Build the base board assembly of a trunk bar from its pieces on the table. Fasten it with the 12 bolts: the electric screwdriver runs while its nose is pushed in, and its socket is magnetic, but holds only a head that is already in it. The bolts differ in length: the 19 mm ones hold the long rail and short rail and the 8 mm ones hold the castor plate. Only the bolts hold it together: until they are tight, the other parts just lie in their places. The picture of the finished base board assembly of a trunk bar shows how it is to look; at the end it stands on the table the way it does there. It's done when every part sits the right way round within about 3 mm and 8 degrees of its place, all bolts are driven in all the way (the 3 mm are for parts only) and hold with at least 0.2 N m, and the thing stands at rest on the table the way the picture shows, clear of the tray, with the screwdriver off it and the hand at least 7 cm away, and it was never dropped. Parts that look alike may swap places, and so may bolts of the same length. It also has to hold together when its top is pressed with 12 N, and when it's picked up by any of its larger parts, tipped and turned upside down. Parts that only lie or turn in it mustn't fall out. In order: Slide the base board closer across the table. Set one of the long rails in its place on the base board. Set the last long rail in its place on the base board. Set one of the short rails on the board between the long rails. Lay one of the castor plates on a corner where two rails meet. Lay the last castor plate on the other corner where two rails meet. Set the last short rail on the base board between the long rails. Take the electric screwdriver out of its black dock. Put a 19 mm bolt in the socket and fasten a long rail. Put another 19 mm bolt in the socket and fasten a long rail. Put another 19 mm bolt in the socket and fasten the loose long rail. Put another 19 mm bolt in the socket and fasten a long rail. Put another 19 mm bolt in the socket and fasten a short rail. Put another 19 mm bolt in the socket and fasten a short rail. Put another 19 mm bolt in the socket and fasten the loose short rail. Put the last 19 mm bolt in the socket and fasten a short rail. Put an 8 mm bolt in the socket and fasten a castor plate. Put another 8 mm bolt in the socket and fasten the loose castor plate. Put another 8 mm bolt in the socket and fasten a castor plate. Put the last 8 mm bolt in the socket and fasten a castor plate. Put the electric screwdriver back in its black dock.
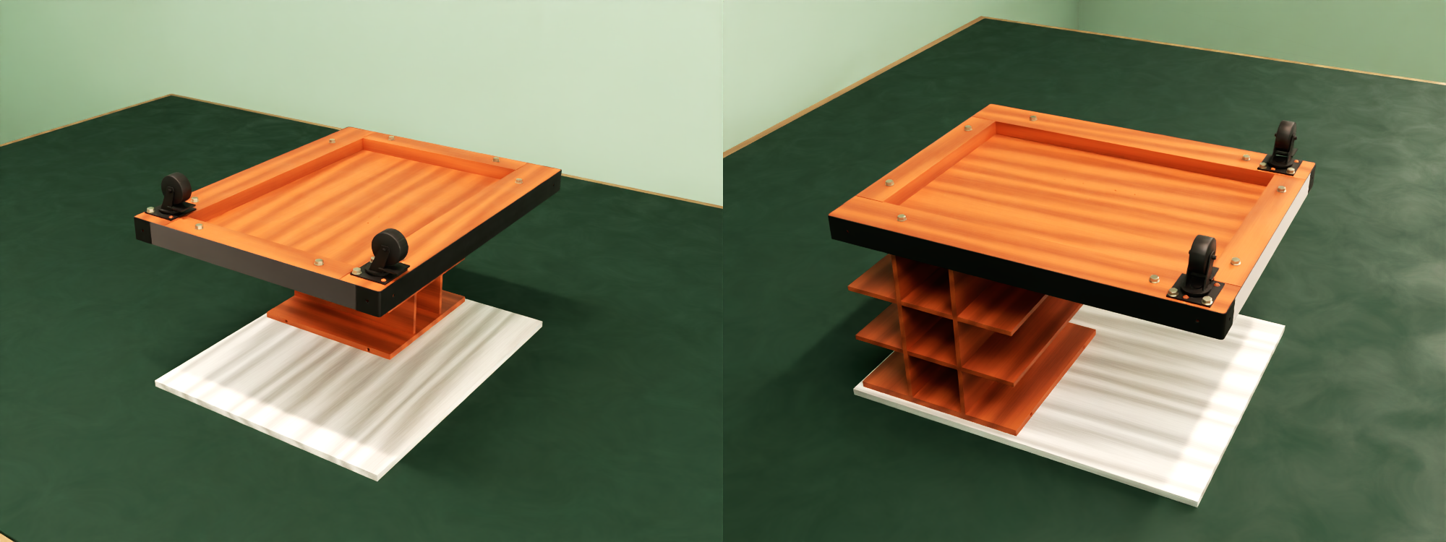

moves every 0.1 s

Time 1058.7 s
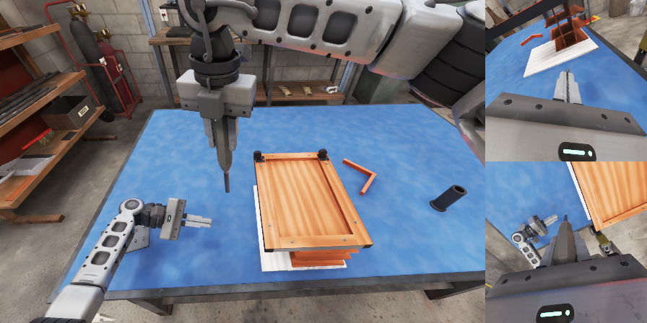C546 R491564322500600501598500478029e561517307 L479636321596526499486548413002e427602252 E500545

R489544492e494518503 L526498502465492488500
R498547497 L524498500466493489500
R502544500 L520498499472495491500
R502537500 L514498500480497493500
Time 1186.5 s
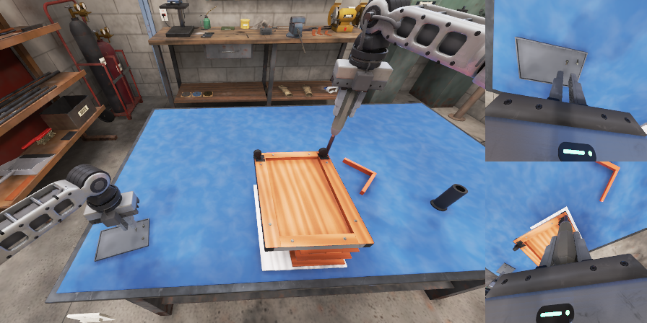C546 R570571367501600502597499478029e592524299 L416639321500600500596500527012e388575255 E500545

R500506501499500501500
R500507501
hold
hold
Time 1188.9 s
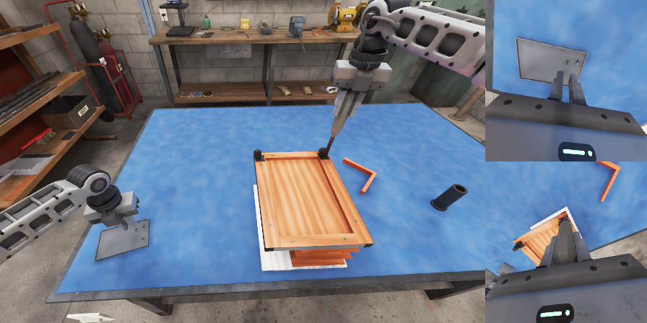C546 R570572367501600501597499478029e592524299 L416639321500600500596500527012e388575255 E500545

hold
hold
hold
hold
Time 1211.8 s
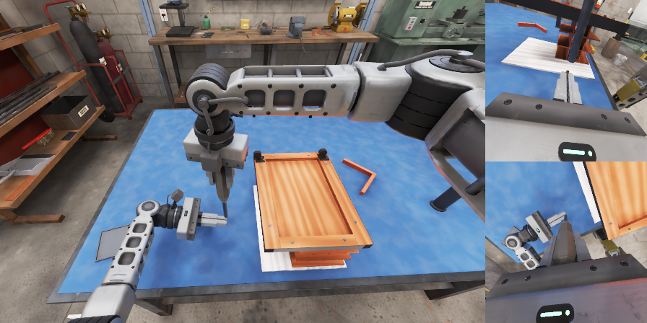C546 R489587320500600500597500478029e560529308 L489634321598520499499500400002e441604252 E500545

R499507500
R499508500
R500507501
hold
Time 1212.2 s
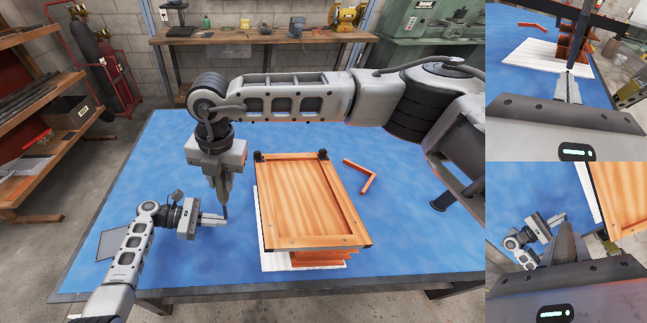C546 R489591321500600500597500478029e560531308 L489634321598520499499500400002e441604252 E500545

hold
hold
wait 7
R500500499
R499503499
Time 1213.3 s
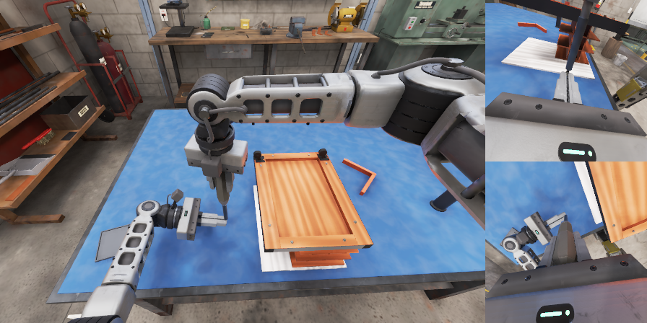C546 R489591321500600500597500478029e560531308 L489634321598520499499500400002e441604252 E500545

R499505500
R500505500
R500505500 L500499500
R500504500
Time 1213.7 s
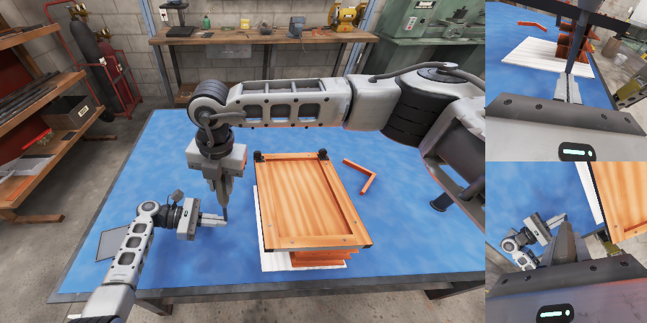C546 R489593321500600500597500478029e560532308 L489634321598521499499500400002e441604252 E500545

R500505500
R500506500
R500506500
hold
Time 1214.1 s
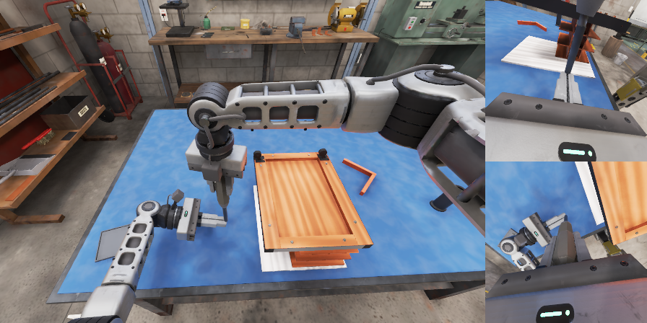C546 R489595321500600500597500478029e559533308 L489634321598521499499500400002e441604252 E500545

hold
hold
R500501500
R500497500
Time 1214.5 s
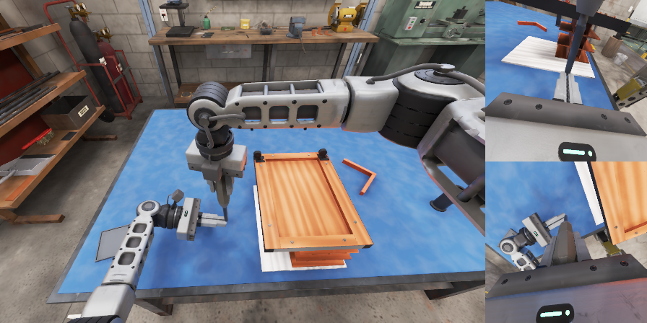C546 R489594321501600500597499478029e559533308 L489634321598521499499500400002e441604252 E500545

R499496500
R499498500
hold
hold
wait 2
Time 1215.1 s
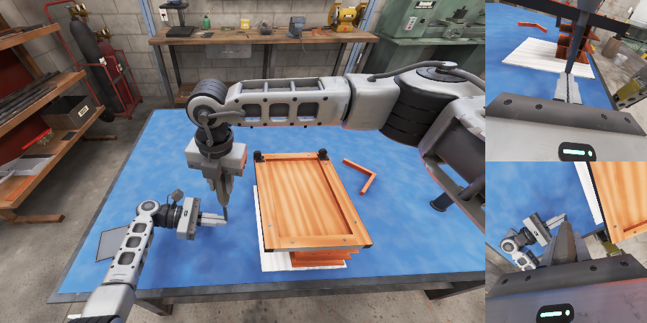C546 R489593321501600500597499478029e559532308 L489634321598520500499500400001e441604252 E500545

hold
hold
L500500500500500500515
L500500500500500500511
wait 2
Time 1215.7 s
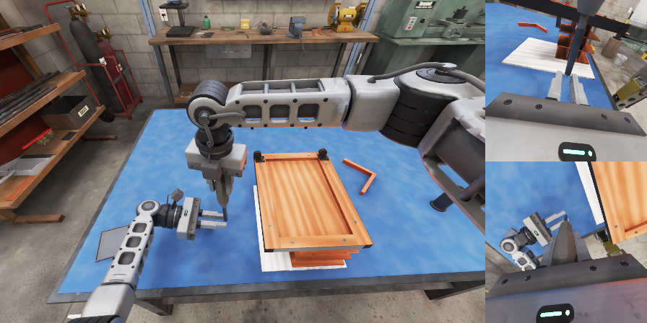C546 R489594321500600500597500478029e559533308 L489634322598520500499500400016e441604252 E500545

hold
hold
hold
hold
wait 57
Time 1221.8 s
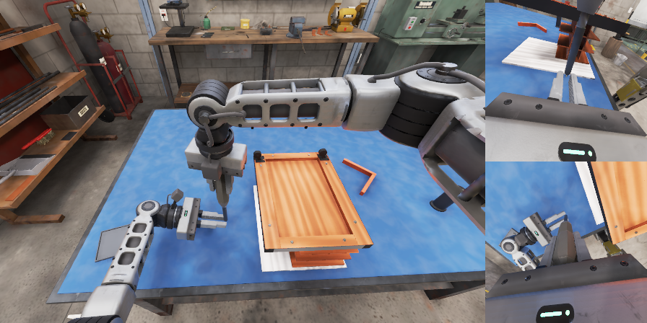C546 R489593321500600500597500478029e560533308 L489634322598520500499500400012e441604252 E500545

hold
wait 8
R500493500 L493498499
R499486500 L483497499501500501500
R499478499 L470496499506501506500
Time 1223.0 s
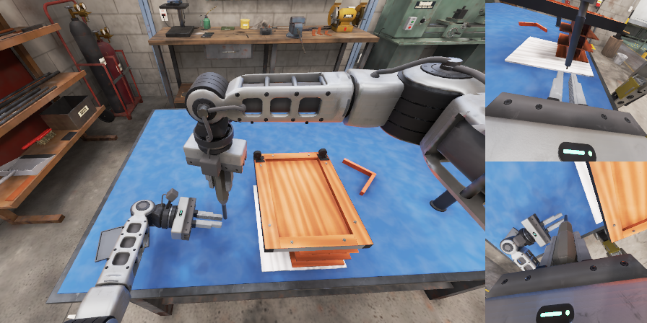C546 R489591321500600500597500478029e559531308 L486633321598521500499501400012e439604252 E500545

R500474498 L459496499512503512500
R500465499 L454499498518506519500e473498493
R499457500 L454501497523509524500
R499451502 L455503497525512527500
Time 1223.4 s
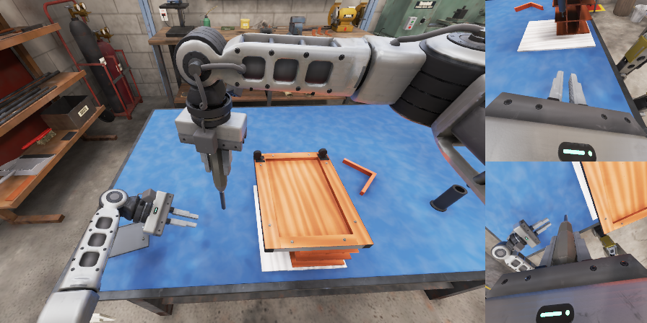C546 R488574321500600500597500478029e559524308 L465632321587549501485528405012e428603249 E500545

R499450503 L455504496524514527500
R504454509 L455503497522517527500
R509461517 L455501498520519528500
R516475527 L455500498518520528500
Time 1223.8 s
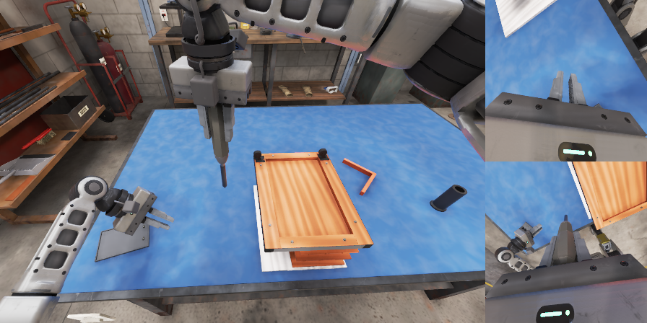C546 R491556326500600500597500478029e559515306 L446633320560580503447542426012e414598247 E500545

R521489535 L456500498515522528500
R525498539501500500500 L456500498513524528500
R526501541 L456500498511524528500
R528500540 L463505497507521523500
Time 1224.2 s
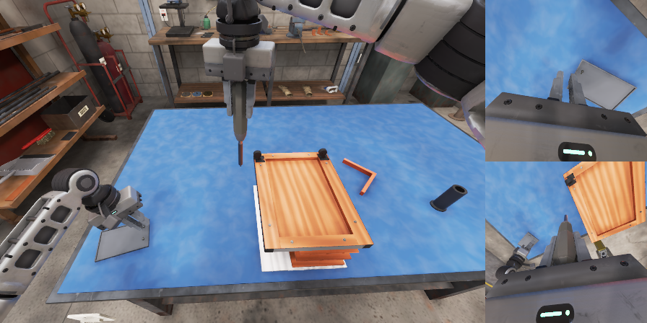C546 R500555340500600501597500478029e562515306 L429633319529596505416528454012e402591246 E500545

R529499539 L473512498504516517500
R529498541 L484515499502509510500
R527498542 L493514499
R522501536 L498509499500501501500
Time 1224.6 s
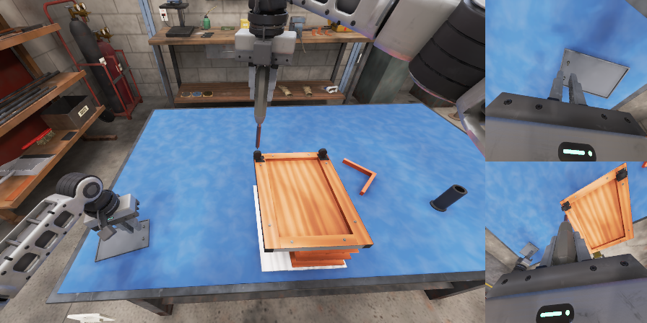C546 R512555358500600501597501478029e561515306 L421639318513599505406514469012e398588245 E500545

R518504528
R511507517
R505508507
R501506502
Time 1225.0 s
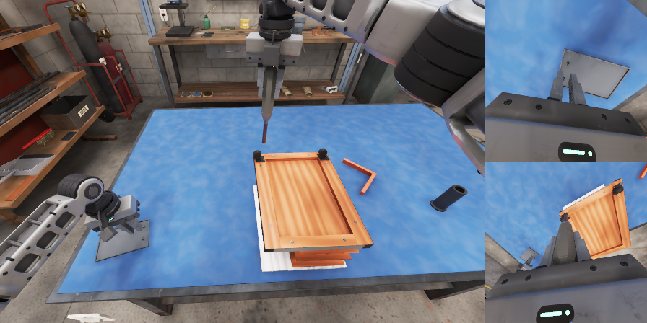C546 R518558366500600501598500478029e558517306 L421640318513599505406514469012e398589245 E500545

hold
hold
hold
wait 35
R500501499
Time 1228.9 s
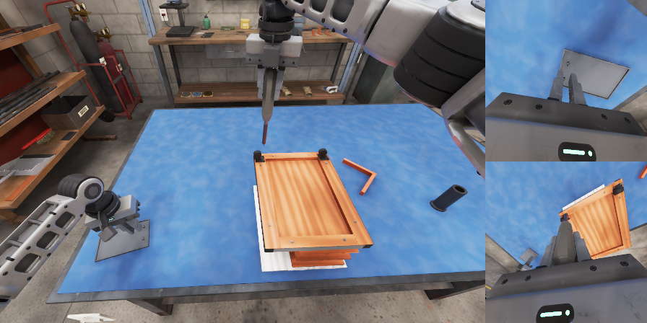C546 R518558366500600501597500478029e558517307 L421640318513599505406514469012e398589245 E500545

R500507498
R500514498
R500517498
R500515498
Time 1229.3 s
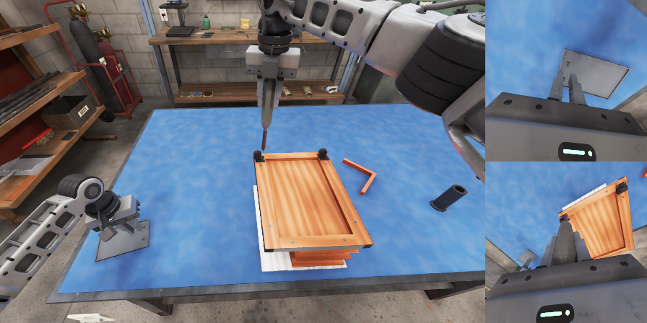C546 R518565365500600501597500478029e560520307 L421640318513599505406514469012e398589245 E500545

R500513499
R499510500
R499508501
R500506501
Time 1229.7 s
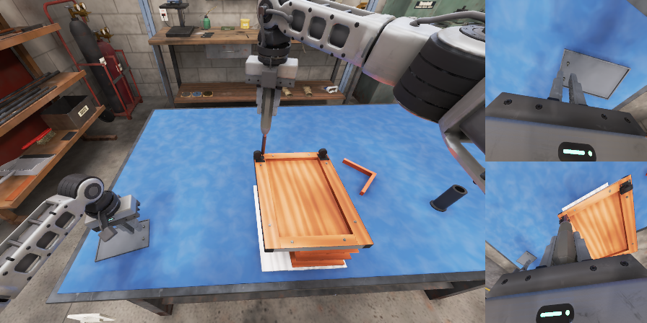C546 R518569365500600501597500478029e561522307 L421640318513599505406514469012e398589245 E500545

R500505500
R500504500
hold
hold
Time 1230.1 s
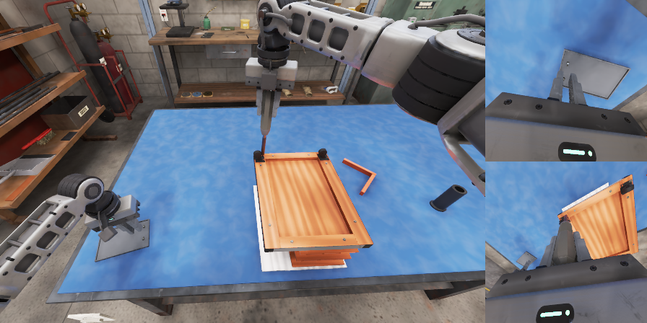C546 R518570366500600501597500478029e561523308 L421640318513599505406514469012e398589245 E500545

hold
hold
hold
hold
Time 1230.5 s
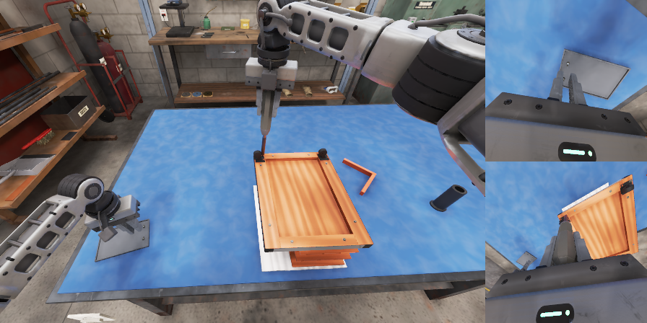C546 R518570365500600501597500478029e561523308 L421640318513599505406514469012e398589245 E500545

hold
hold
R501503501
R502503501
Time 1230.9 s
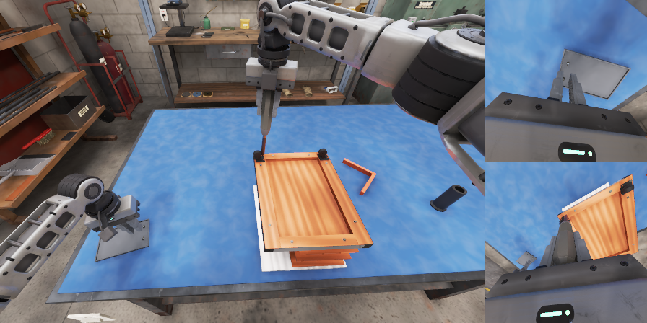C546 R518570366500600501598501478029e561523308 L421640318513599505406514469012e398589245 E500545

hold
R502503500
R502503500
R503503500
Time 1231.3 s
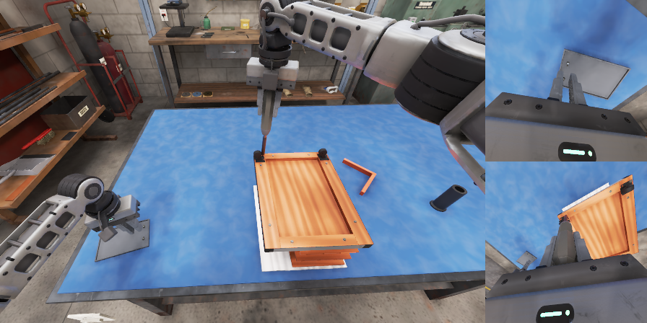C546 R518570366499600501597501478029e562523308 L421640318513599505406514469012e398589245 E500545

hold
hold
R502503500
hold
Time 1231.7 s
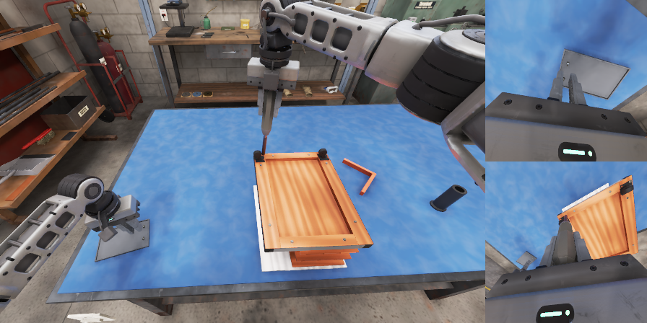C546 R519570366499600502597501478029e562523307 L421640318513599505406514469012e399589245 E500545

R501503500
R500503500
R499503501
R499503501499500500500
